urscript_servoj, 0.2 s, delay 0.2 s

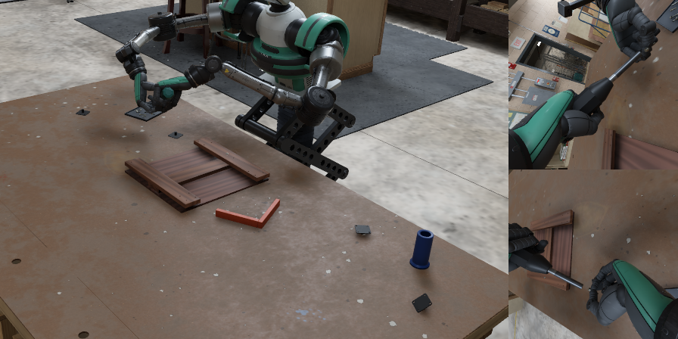R joints 91 39 -78 82 116 -65 66, 567 -13 858, -52 79 -32, 65 13 -75, 0, tips 18 40 106, 19 52 107, 6 44 64, -10 42 57, -21 41 52. L joints 74 39 -48 99 51 -60 -14, 678 118 898, 49 12 -86, -56 80 -21, 0, tips 37 -65 102, 20 -35 73, 5 -33 72, -9 -28 70, -21 -28 68. Torso joints 139. Base. Camera 1719 1680 1714, -60 -65 -47, -75 65 5
servoj([1.5897, 0.6843, -1.3537, 1.4234, 2.0262, -1.1265, 1.1472]) # right
rq_move(255) # right
set_thumb([0.018, 0.040, 0.106]) # right
set_index([0.019, 0.052, 0.107]) # right
set_middle([0.006, 0.044, 0.064]) # right
set_ring([-0.010, 0.042, 0.057]) # right
set_little([-0.021, 0.041, 0.052]) # right
servoj([1.2923, 0.6857, -0.8315, 1.7274, 0.8831, -1.0473, -0.2523]) # left
rq_move(255) # left
set_thumb([0.037, -0.065, 0.102]) # left
set_index([0.020, -0.035, 0.073]) # left
set_middle([0.005, -0.033, 0.072]) # left
set_ring([-0.009, -0.028, 0.070]) # left
set_little([-0.021, -0.028, 0.068]) # left
set_torso([0.139])
set_base([0.000, 0.000, 0.0000])

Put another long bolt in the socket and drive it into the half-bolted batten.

servoj([1.5931, 0.6809, -1.3534, 1.4226, 2.0232, -1.1256, 1.1540]) # right
set_thumb([0.018, 0.042, 0.105]) # right
set_index([0.020, 0.049, 0.105]) # right
servoj([1.2946, 0.6853, -0.8297, 1.7270, 0.8894, -1.0522, -0.2518]) # left
set_thumb([0.034, -0.074, 0.097]) # left
set_index([0.021, -0.043, 0.053]) # left
set_middle([0.005, -0.042, 0.054]) # left
set_ring([-0.011, -0.041, 0.048]) # left
set_little([-0.022, -0.039, 0.047]) # left
set_base([0.000, 0.000, 0.0001])
